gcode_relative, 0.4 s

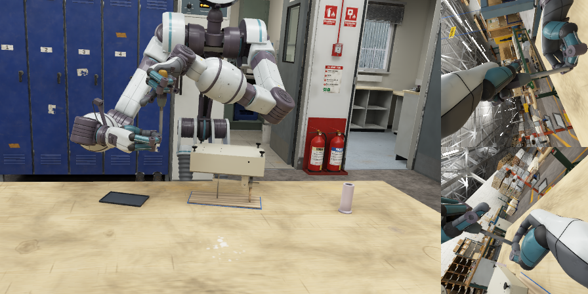R 758 -247 255, -16 99 -1, 98 15 -14, 0, tips 25 49 133, 28 65 136, 9 55 83. L 819 -219 402, 87 34 -36, -40 91 -10, 0, tips 85 -117 98, 31 -43 84, 7 -45 73. Base. Camera 1963 -282 532, -95 18 -24, 17 98 6

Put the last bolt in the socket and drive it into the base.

T1 G91 G1 X0.0 Y-0.3 Z-18.4
T1 M100 (thumb) -1.4 -0.9 0.4
T1 M100 (index) -0.6 2.2 0.4
T1 M100 (middle) 0.0 0.0 1.2
